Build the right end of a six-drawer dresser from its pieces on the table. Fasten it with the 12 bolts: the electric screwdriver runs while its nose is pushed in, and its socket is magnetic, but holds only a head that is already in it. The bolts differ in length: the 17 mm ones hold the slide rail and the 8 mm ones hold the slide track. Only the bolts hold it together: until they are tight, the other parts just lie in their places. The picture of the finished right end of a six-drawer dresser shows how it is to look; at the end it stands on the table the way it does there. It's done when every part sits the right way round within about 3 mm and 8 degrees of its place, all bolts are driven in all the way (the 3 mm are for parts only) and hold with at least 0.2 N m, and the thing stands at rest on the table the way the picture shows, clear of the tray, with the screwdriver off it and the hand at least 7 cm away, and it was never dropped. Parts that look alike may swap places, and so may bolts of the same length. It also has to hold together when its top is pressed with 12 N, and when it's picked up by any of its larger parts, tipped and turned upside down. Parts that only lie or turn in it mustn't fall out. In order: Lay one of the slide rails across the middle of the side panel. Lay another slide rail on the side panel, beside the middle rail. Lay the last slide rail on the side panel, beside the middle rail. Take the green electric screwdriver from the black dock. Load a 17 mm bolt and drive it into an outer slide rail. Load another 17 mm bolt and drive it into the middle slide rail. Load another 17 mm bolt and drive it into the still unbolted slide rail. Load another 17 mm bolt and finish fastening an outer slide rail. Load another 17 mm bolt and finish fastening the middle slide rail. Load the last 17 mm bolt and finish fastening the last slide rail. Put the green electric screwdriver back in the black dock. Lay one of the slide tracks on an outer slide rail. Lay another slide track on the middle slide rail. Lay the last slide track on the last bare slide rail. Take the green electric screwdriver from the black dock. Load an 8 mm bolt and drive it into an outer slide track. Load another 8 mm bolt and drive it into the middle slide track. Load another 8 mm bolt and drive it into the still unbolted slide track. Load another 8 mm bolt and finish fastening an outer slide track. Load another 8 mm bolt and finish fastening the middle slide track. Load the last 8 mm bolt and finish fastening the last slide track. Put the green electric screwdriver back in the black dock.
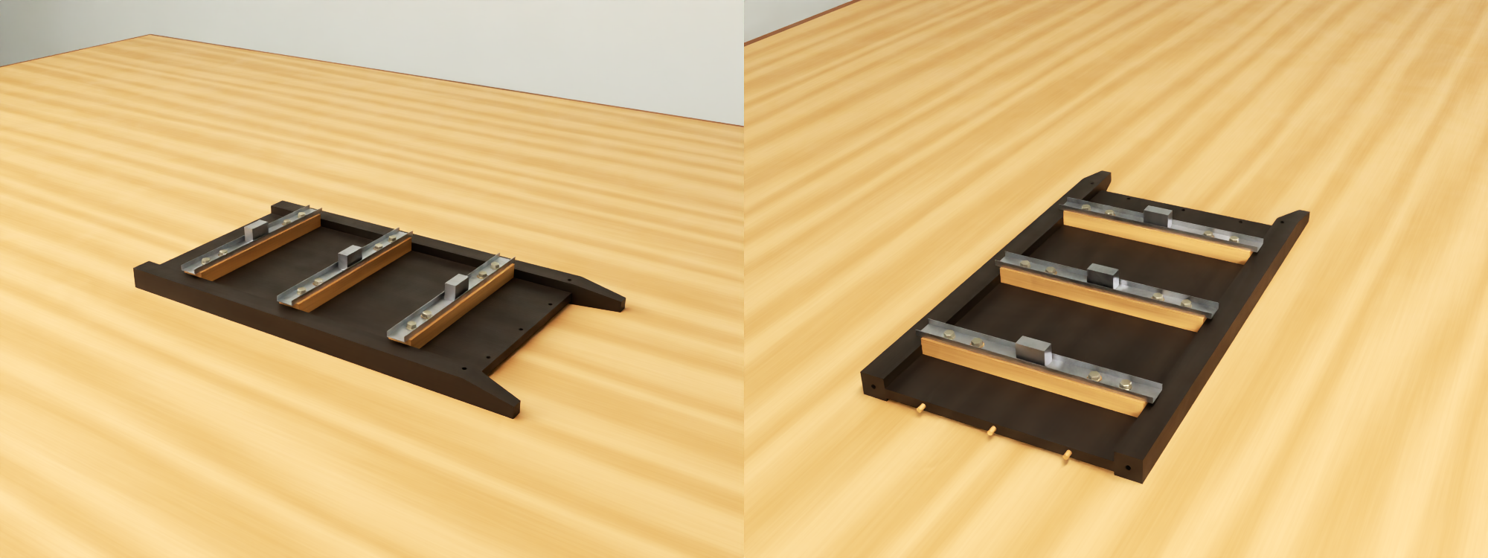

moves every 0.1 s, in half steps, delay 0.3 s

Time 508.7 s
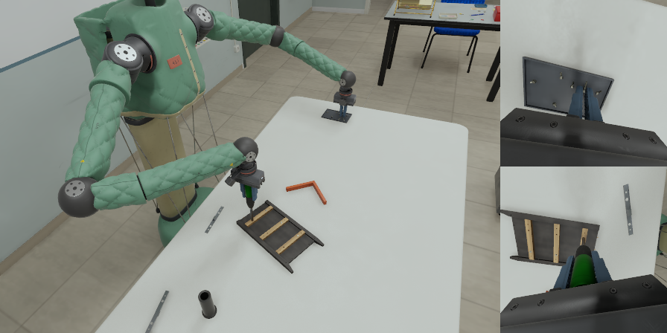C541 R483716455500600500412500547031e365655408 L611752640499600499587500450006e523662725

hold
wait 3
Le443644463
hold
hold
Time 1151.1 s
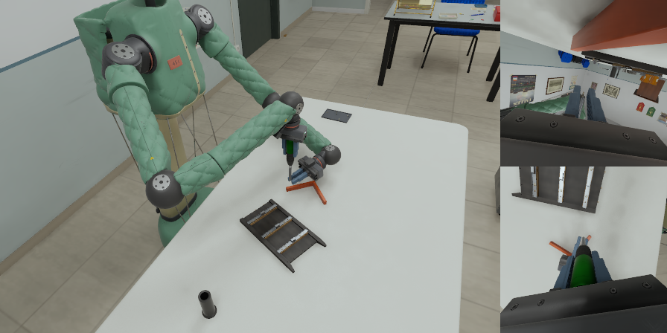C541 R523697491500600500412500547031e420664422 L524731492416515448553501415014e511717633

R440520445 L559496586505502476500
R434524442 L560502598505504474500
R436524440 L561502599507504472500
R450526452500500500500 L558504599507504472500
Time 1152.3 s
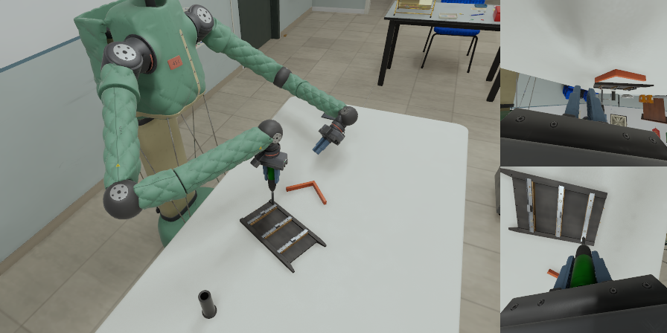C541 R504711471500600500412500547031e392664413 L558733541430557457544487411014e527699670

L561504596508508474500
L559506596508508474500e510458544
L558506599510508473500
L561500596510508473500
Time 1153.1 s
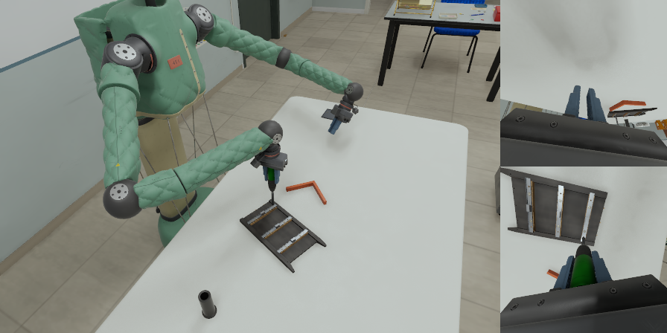C541 R504711471500600500412500547031e391664413 L583735581454584471529483406014e530682695

L560500598511508474500
L558500599511510474500e501466532
L555500598514510475500
L552498594514508475500
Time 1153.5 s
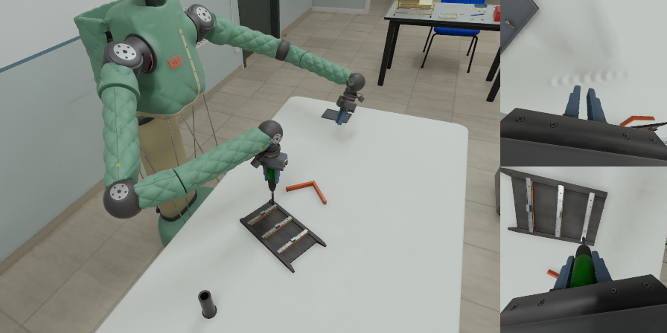C541 R504711471500600500412500547031e392664413 L596736600468593480521486403014e530675705

L553500592514508475500
L556502593512510476500
L555508588513510478497
L542516571510508483507
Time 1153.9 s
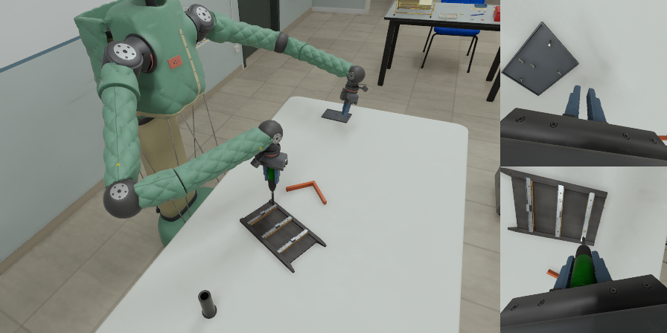C541 R504711471500600500412500547031e392664413 L608736620484598490512492401014e528667714

L528526544506504488500
L515528524504502492514
L506524508
L500512500502500499486e511508482
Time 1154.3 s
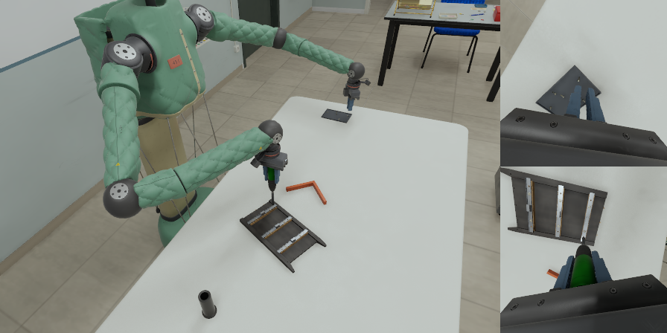C541 R504711471500600500412500547031e391664413 L618740637497600498505498400011e526663720

hold
L497496500
hold
hold
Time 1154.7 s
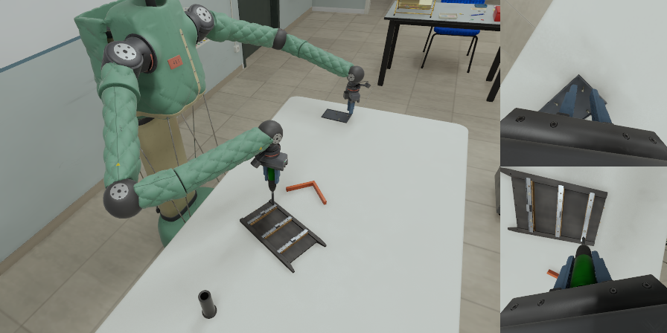C541 R504711471500600500412500547031e391664413 L620745639499600500505500400023e525664720

hold
hold
hold
hold
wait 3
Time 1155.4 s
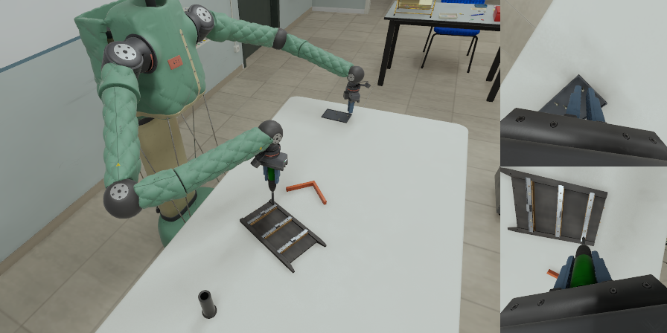C541 R504711471500600500412500547031e392664413 L620745639499600500505500400011e526664720

hold
hold
hold
hold
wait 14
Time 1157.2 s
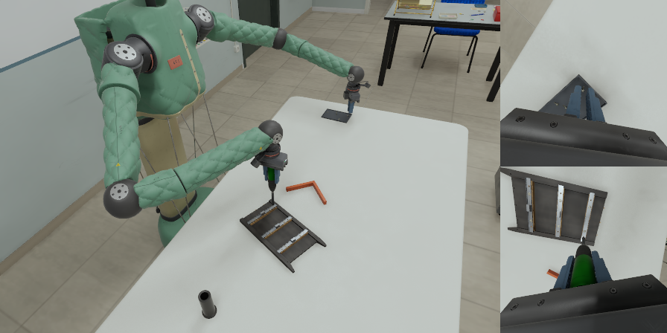C541 R504711471500600500412500547031e392664413 L620745639499600500505500400011e526664720

hold
hold
hold
hold
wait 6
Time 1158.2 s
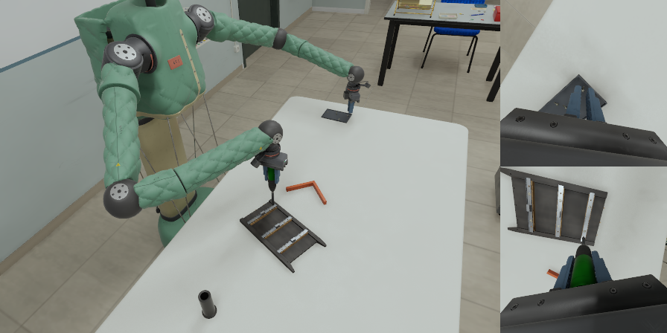C541 R504711471500600500412500547031e392664413 L620745639499600500505500400011e526664720

hold
hold
hold
hold
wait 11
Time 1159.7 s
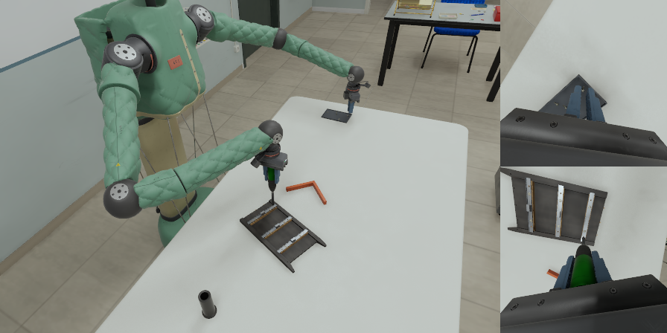C541 R504711471500600500412500547031e392664413 L620745639499600500505500400011e526664720

hold
hold
hold
hold
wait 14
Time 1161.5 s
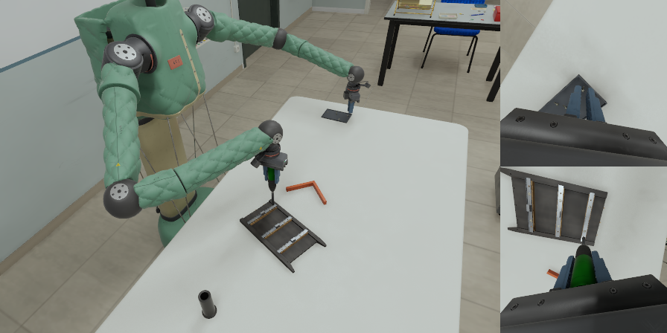C541 R504711471500600500412500547031e392664413 L620745639499600500505500400011e526664720

hold
hold
hold
hold
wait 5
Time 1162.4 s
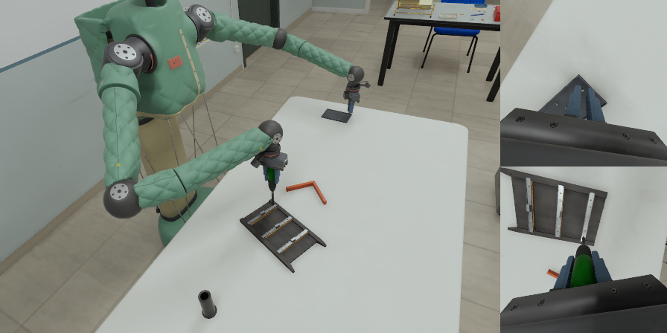C541 R504711471500600500412500547031e392664413 L620745639499600500505500400011e526664720

hold
hold
hold
hold
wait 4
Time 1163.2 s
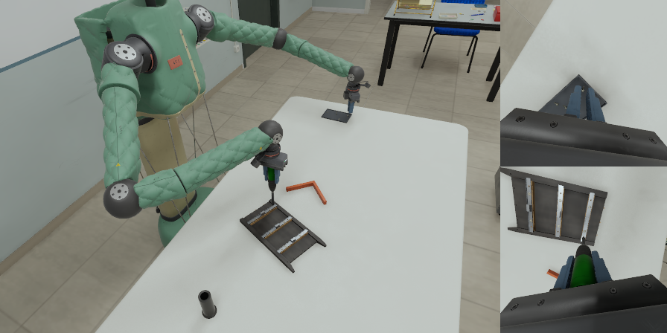C541 R504711471500600500412500547031e392664413 L620745639499600500505500400011e526664720

hold
hold
hold
hold
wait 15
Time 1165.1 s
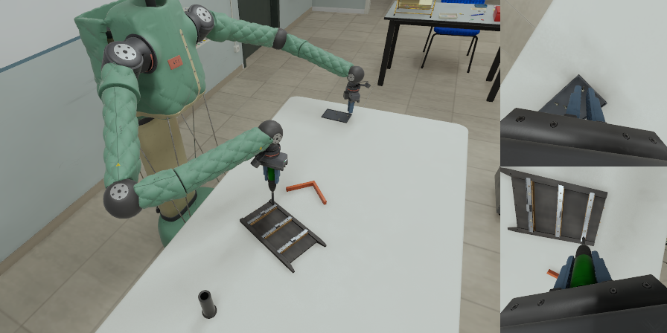C541 R504711471500600500412500547031e392664413 L620745639499600500505500400011e526664720

hold
hold
hold
hold
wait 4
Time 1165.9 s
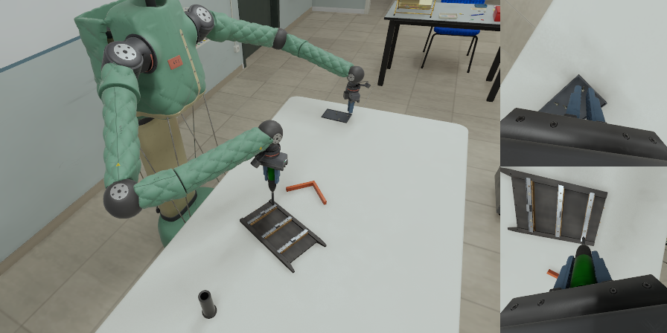C541 R504711471500600500412500547031e392664413 L620745639499600500505500400011e526664720

hold
hold
hold
hold
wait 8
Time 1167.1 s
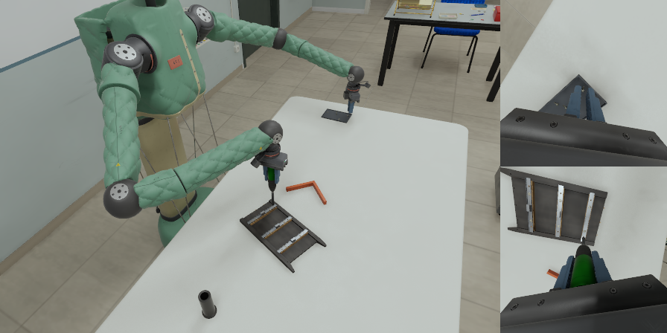C541 R504711471500600500412500547031e392664413 L620745639499600500505500400011e526664720

hold
hold
hold
hold
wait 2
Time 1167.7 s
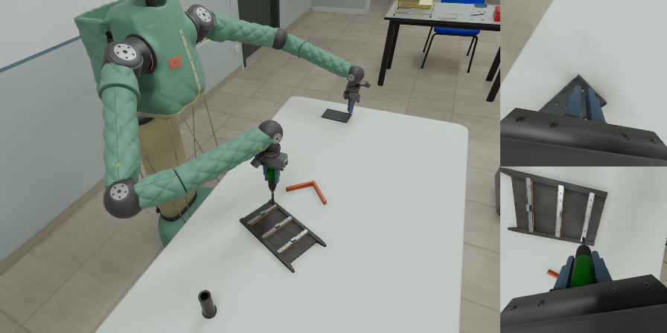C541 R504711471500600500412500547031e392664413 L620745639499600500505500400011e526664720

hold
hold
hold
hold
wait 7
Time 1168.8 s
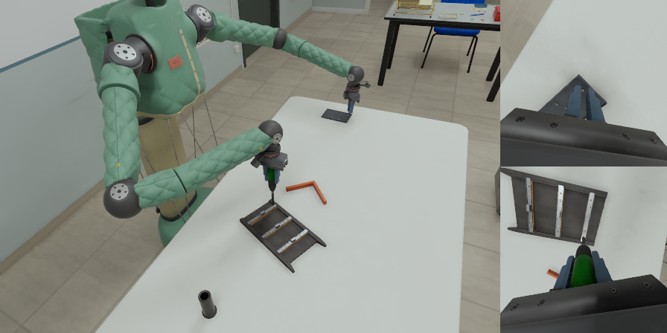C541 R504711471500600500412500547031e392664413 L620745639499600500505500400011e526664720

R497498500
R496500498
R496502498
R496502498
R497504500
R497504500
R497504500
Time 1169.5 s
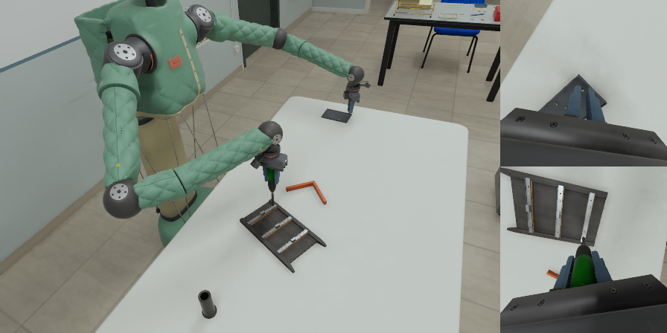C541 R504712471500600500412500547031e391665413 L620745639499600500505500400011e526664720

R497504500
R497502500
R497502500
R496502498
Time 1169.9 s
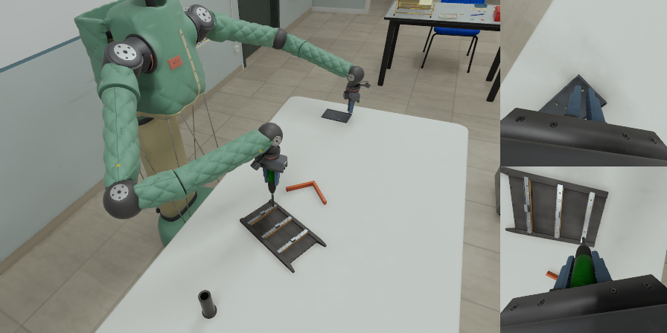C541 R504714471500600500412500547031e391665413 L620745639499600500505500400011e526664720

R497496500
hold
hold
hold
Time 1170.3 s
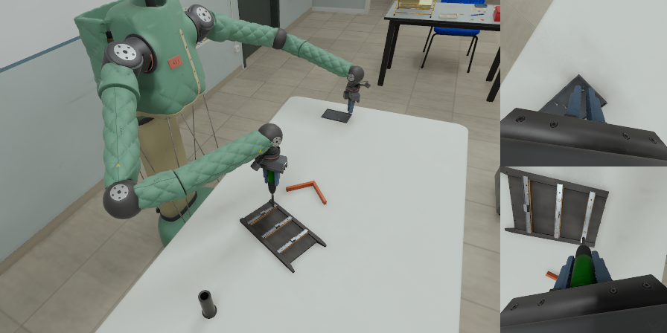C541 R504714471501600500412500547031e391665413 L620745639499600500505500400011e526664720

hold
hold
hold
hold
hold
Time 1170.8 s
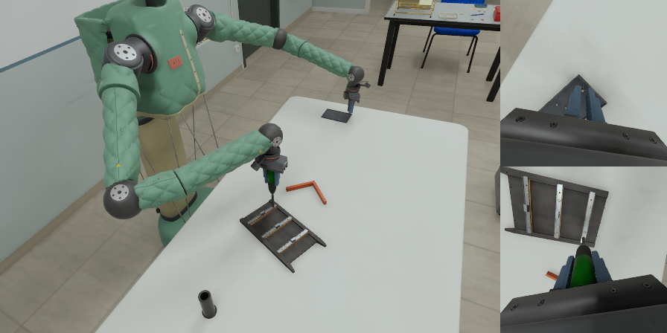C541 R504714471500600500412500547031e391665413 L620745639499600500505500400011e526664720

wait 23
R496498498
hold
hold
R497498500
hold
hold
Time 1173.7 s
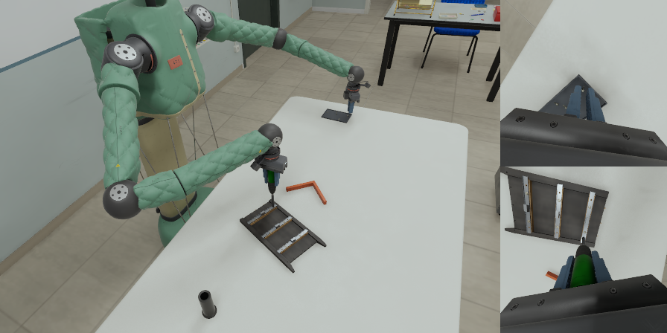C541 R504714471501600501412500547031e391665413 L620745639499600500505500400011e526664720

hold
hold
Re509514508
hold
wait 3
